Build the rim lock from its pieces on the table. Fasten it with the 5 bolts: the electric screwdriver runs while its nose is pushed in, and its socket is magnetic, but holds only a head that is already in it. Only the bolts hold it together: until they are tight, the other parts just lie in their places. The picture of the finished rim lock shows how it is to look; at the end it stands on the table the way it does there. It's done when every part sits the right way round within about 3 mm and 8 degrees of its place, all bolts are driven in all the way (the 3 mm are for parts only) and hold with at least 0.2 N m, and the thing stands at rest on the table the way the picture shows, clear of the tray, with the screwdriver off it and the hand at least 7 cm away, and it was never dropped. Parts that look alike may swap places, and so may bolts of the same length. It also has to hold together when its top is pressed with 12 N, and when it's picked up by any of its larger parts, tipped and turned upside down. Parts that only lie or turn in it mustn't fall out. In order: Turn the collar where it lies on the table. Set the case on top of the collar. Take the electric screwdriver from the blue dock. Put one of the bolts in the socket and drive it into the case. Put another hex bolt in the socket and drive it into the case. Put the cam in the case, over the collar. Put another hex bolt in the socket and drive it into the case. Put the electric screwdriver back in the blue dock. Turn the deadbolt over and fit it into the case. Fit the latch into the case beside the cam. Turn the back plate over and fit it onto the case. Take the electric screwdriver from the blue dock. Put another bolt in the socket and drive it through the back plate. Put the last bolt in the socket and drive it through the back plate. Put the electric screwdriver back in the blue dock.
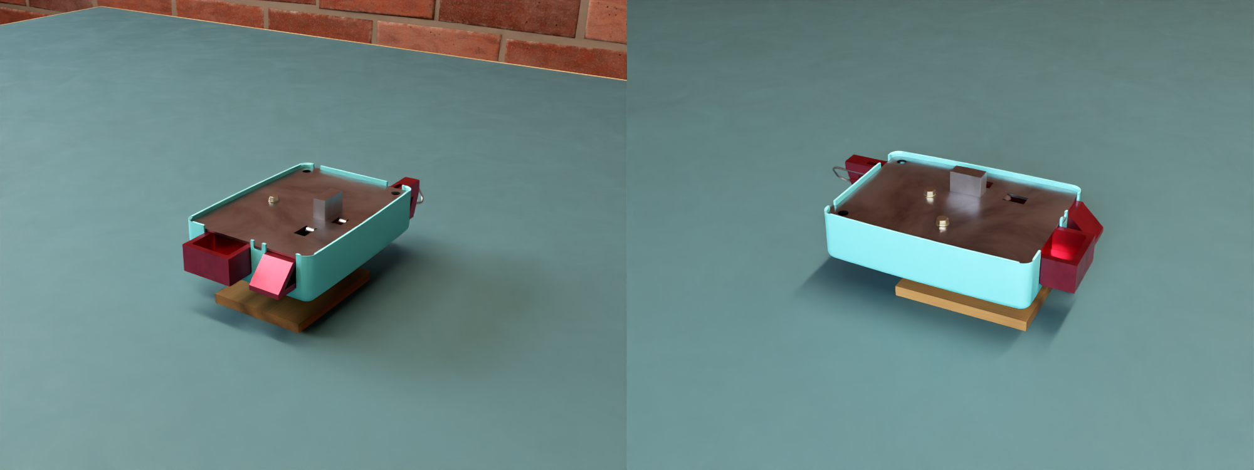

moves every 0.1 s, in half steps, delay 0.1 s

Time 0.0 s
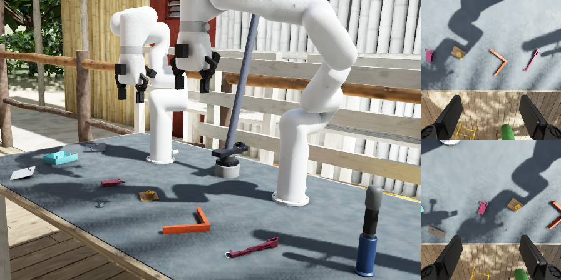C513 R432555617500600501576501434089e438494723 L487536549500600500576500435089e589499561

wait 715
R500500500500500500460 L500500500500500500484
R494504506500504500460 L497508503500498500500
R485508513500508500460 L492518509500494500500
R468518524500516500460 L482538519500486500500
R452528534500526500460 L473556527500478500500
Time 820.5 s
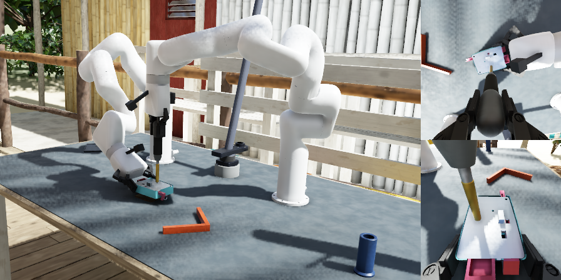C513 R450623591567549445437500423085e401511684 L460575589501600499444501583035e559502555

hold
hold
hold
hold
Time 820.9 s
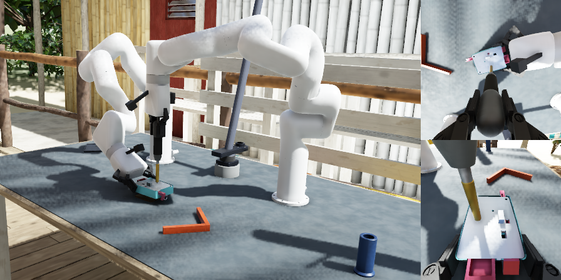C513 R450623591567549445437500423085e401511684 L460575589501600499444501583035e559502555

hold
hold
hold
hold
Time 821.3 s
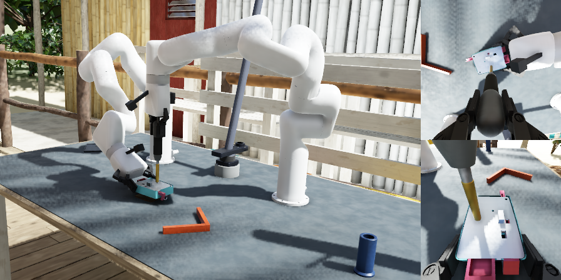C513 R450623591567549445437500423085e401511684 L460575589501600499444501583035e559502555

hold
hold
hold
hold
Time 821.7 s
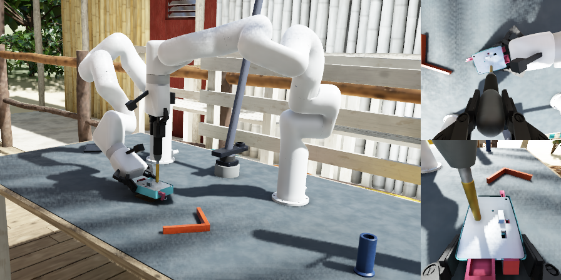C513 R450623591567549445437500423085e401511684 L460575589501600499444501583035e559502555

hold
hold
hold
hold
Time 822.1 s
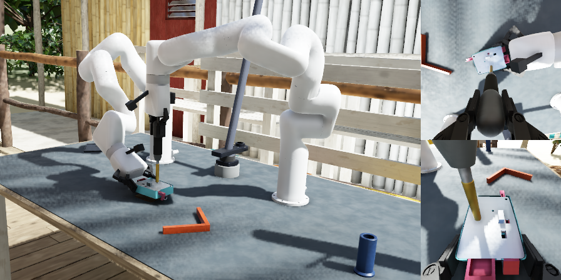C513 R450623591567549445437500423085e401511684 L460575589501600499444501583035e559502555

hold
hold
hold
hold
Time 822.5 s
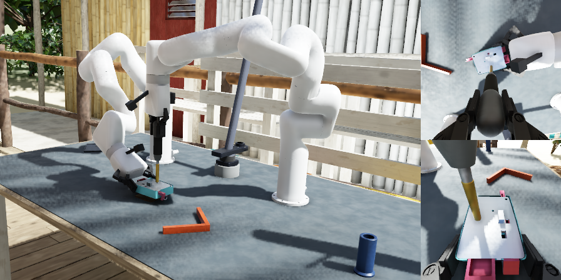C513 R450623591567549445437500423085e401511684 L460575589501600499444501583035e559502555

hold
hold
hold
hold
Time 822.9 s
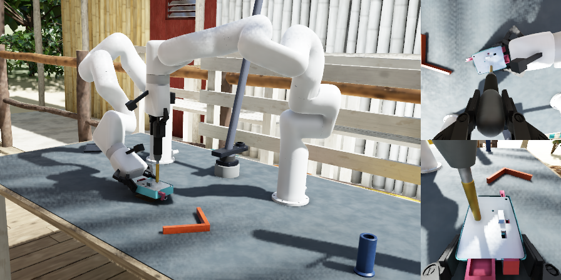C513 R450623591567549445437500423085e401511684 L460575589501600499444501583035e559502555

hold
hold
hold
hold
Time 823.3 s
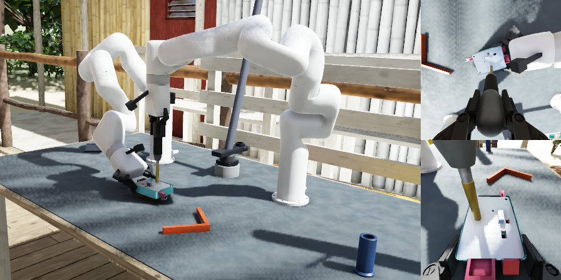C513 R450623591567549445437500423085e401511684 L460575589501600499444501583035e559502555

hold
hold
hold
hold
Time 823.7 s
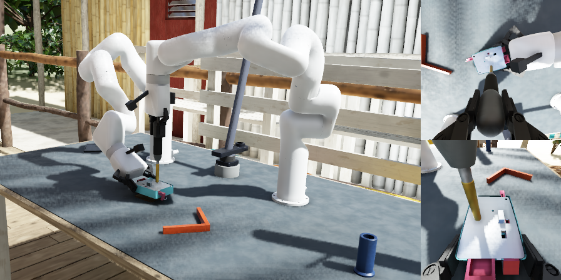C513 R450623591567549445437500423085e401511684 L460575589501600499444501583035e559502555

hold
hold
hold
hold
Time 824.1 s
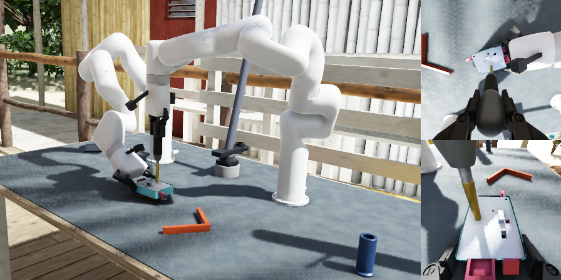C513 R450623591567549445437500423085e401511684 L460575589501600499444501583035e559502555

hold
hold
hold
hold
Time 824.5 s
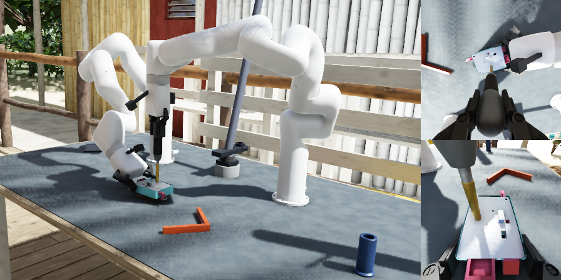C513 R450623591567549445437500423085e401511684 L460575589501600499444501583035e559502555

hold
hold
hold
hold
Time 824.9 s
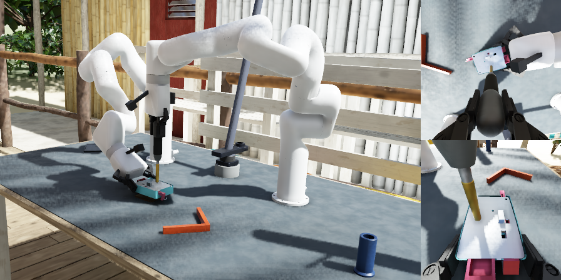C513 R450623591567549445437500423085e401511684 L460575589501600499444501583035e559502555

hold
hold
hold
hold
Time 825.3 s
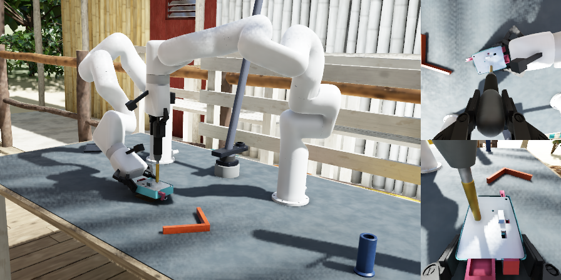C513 R450623591567549445437500423085e401511684 L460575589501600499444501583035e559502555

hold
hold
hold
hold
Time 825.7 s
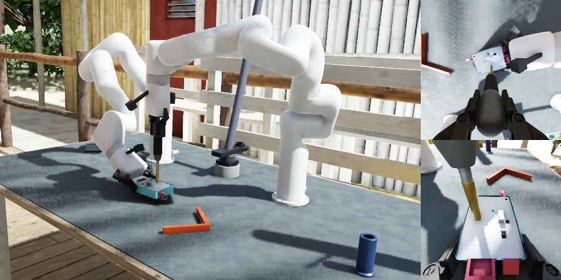C513 R450623591567549445437500423085e401511684 L460575589501600499444501583035e559502555

hold
hold
hold
hold
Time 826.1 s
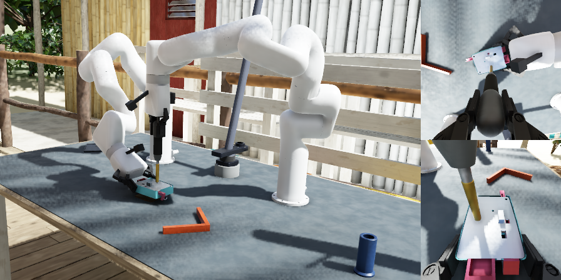C513 R450623591567549445437500423085e401511684 L460575589501600499444501583035e559502555

hold
hold
hold
hold
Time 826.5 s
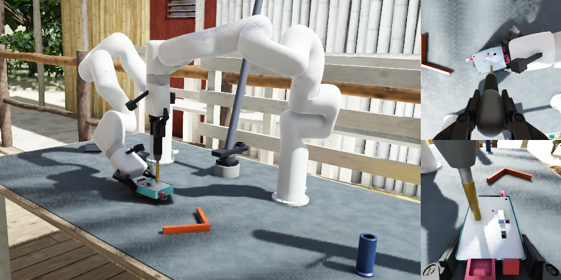C513 R450623591567549445437500423085e401511684 L460575589501600499444501583035e559502555

hold
hold
hold
hold
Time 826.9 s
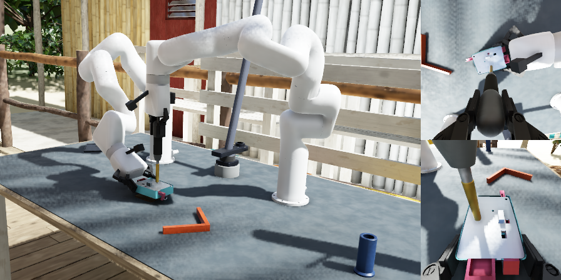C513 R450623591567549445437500423085e401511684 L460575589501600499444501583035e559502555

hold
hold
hold
hold
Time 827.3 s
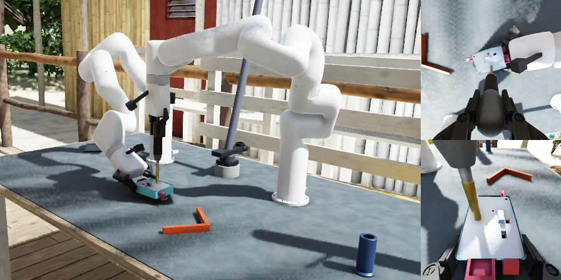C513 R450623591567549445437500423085e401511684 L460575589501600499444501583035e559502555

hold
hold
hold
hold
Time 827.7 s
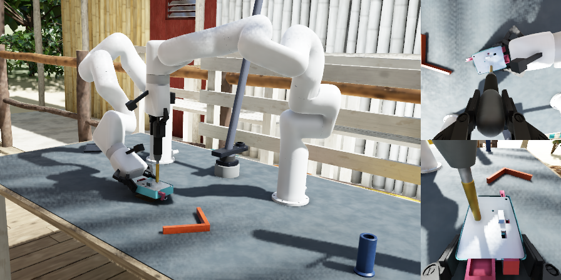C513 R450623591567549445437500423085e401511684 L460575589501600499444501583035e559502555

hold
hold
hold
hold
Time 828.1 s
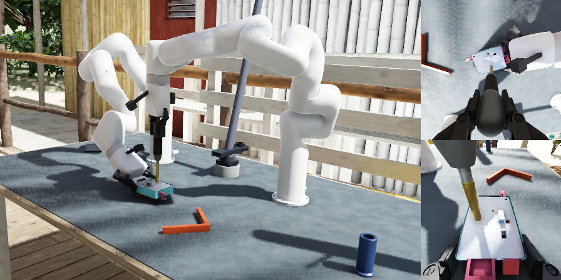C513 R450623591567549445437500423085e401511684 L460575589501600499444501583035e559502555

hold
hold
L501500501
L503502500
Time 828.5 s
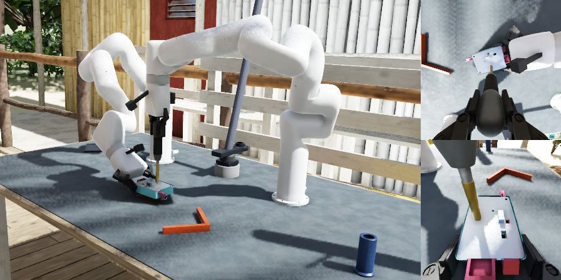C513 R450623591567549445437500423085e401511684 L460575589501600499444501583035e559502555

L503506500
L503510500
L503514500
L503514500
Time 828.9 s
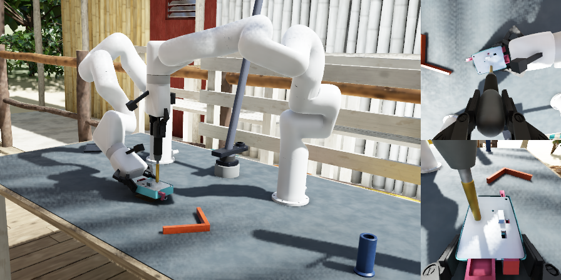C513 R450623591567549445437499423085e401511684 L460576589500600499444501583035e560502555

hold
L504512499
hold
hold
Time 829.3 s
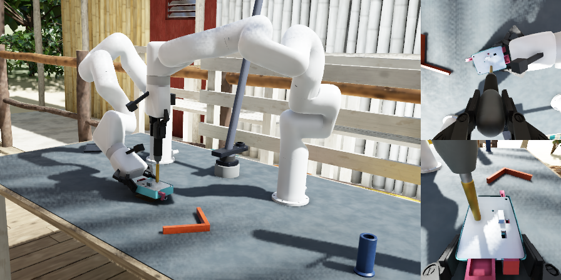C513 R450623591567549444437499423085e401511684 L460576589500600499444501583035e560502555

hold
hold
L504512499
hold
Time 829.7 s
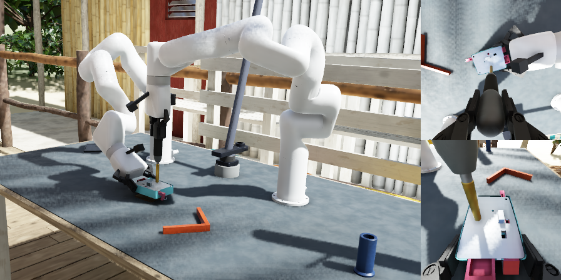C513 R450623591567549445437499423085e401511684 L460576589500600499444500583035e560502555

L503512500
hold
L503512500
hold
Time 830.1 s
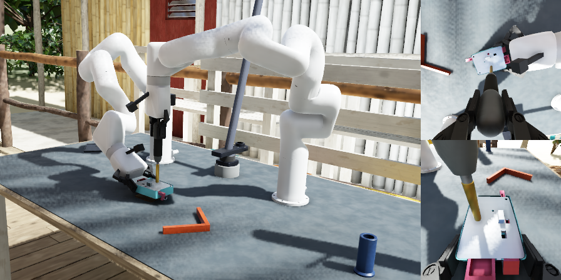C513 R450623591567549445437499423085e401511684 L460576589500600499444501583035e560502555

L504514499
hold
hold
hold
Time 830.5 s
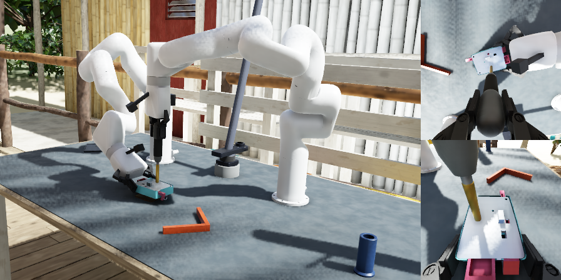C513 R450623591567549444437499423085e401511684 L460577589500600499444501583035e560502555

L504514499
hold
L503514497
hold
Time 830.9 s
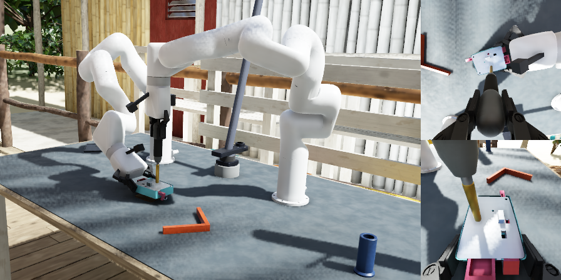C513 R450623591567549445437499423085e401511684 L460577589500600499444500583035e560502555

hold
L503514500
hold
hold
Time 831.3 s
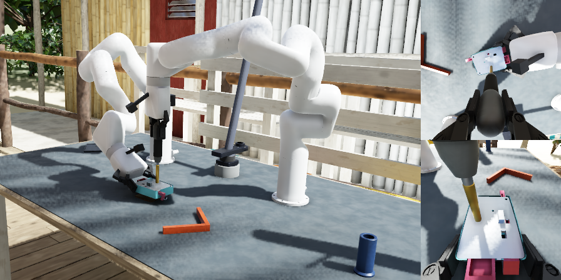C513 R450623591567549445437499423085e401511684 L460577589500600499444501583035e559502555

hold
hold
hold
hold
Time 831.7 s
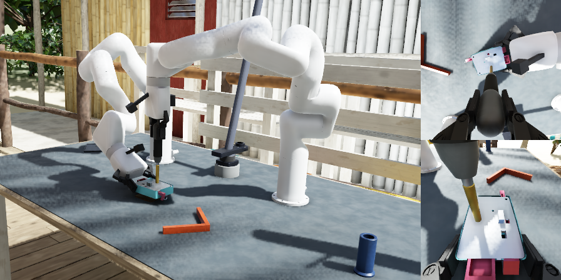C513 R450623591567549444437499423085e401511684 L460577589500600499444501583035e559502555

hold
hold
hold
hold
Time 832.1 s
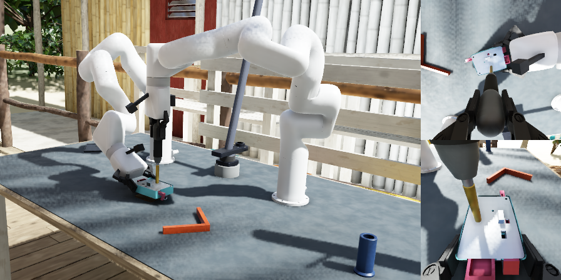C513 R450623591567549444437499423085e401511684 L460577589500600499444501583035e559502555

hold
hold
hold
hold
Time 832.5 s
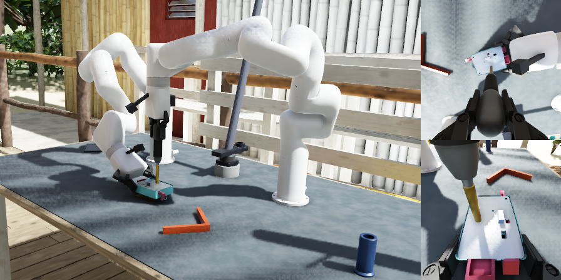C513 R450623591567549444437499423085e401511684 L460577589500600499444501583035e559502555

hold
hold
L504508499
L504502499
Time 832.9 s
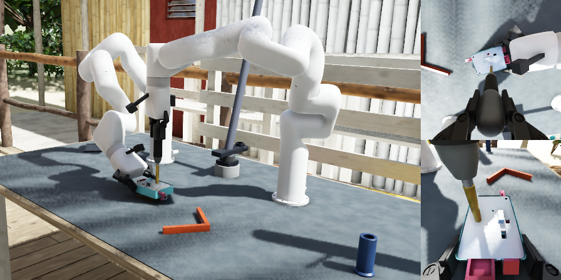C513 R450623591567549444437499423085e401511684 L460577589500600499444501583035e560502555

L504494499
L504488499
L501482499
L500472500
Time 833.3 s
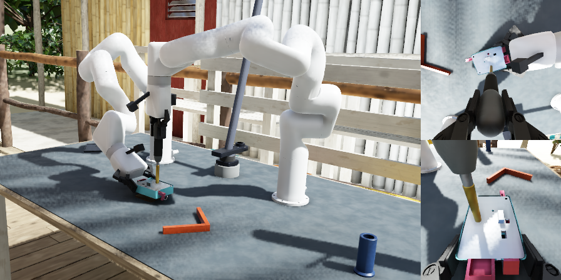C513 R450623591567549445437500423085e401511684 L461576588499600500444500583035e561502554

R500500500500500500514 L501472501
L500474500e501500499
L499480499
L500490500
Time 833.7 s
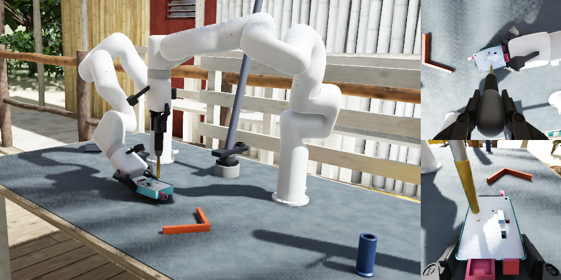C513 R450623591567549444437500423086e401511684 L461571588500600500444501583035e561502555

hold
hold
L500498500
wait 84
R497498503 L499494499
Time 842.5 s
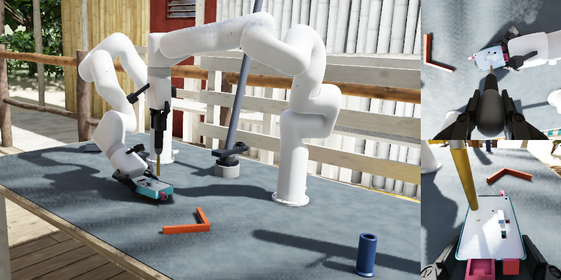C513 R450623591567549444437500423089e401511684 L461570588500600500444501583035e561502555

R489492509 L497484500500504503500
R476482519 L494478497501512507500
R462468530 L490480493502524516500
R456454539503500503460e571440545 L487488485504536524500e531528452
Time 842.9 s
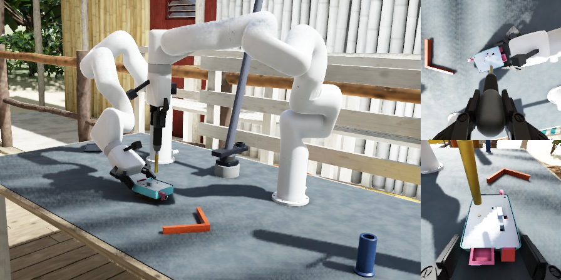C513 R447620594567549444436499423089e403509687 L460567588496600500450498586035e562502554

R464440546509500506460 L483488486504546530500
R469436554511500508460e685422514 L483488483505550532500
R465462575516502510460 L482486487506552534500
R460490592517502508460e710492443 L481488482505550532500e531560440
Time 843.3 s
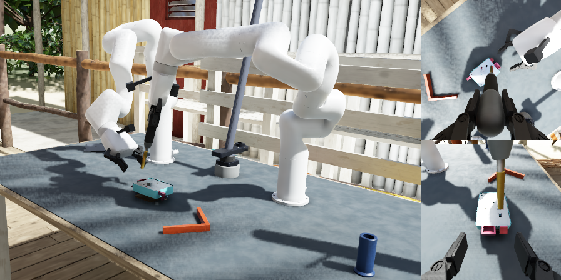C513 R438608604563557447435500424071e431493694 L456565584475597508484488598035e569509543

R456500597514504508460 L483486486504546530500
R453500594513504510460 L487488490504538527500
R455502594514502511461e556516488 L489492492503528520500
R454500592514502511500 L493496493503518511500
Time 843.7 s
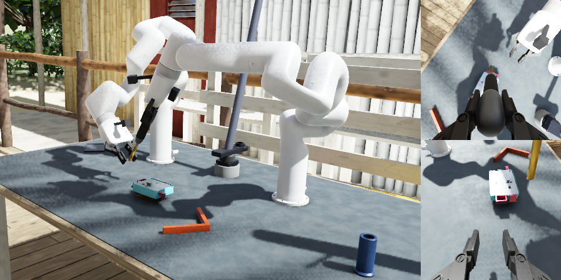C513 R428608625556568452432504426035e467494684 L452562581460589521519485597035e575521532

R454498592514504511500
R450498597516504513500 L500498500500502503500
R451498598516502513500e513510484
R453498597514502511500
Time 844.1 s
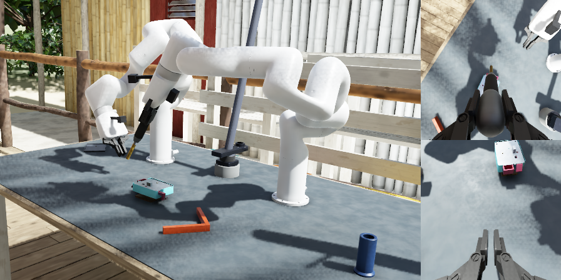C513 R416608649546579459429505429009e476499680 L451562581458588524525486596035e575525530

R450498594514504511500
R450500594516504513500
R451500592517504514500e486500486
R454500592517504514500
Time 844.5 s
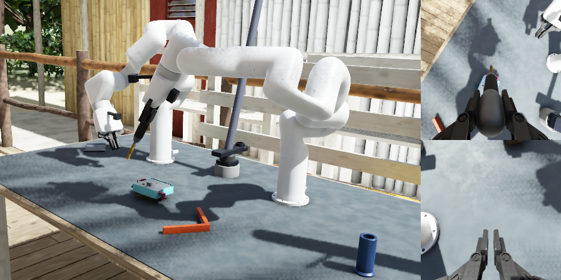C513 R406608670537586467426506433009e474499676 L451562581458588524525485596035e575525530

R454502592516504513500
R450502597516504513500
R447500597517502514500e460488503
R447498597517502514500
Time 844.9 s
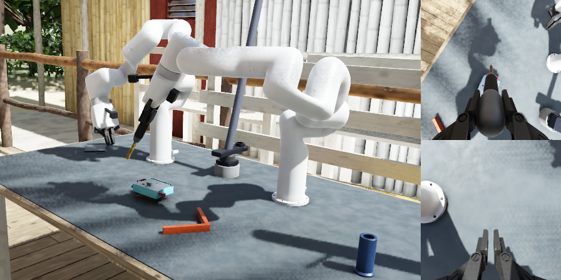C513 R397608687530592474424506436009e469498674 L451562581458588524525486596035e575525530

R447500597517504514500
R447500597517504514500
R448500598517504514500
R451500598517504514500
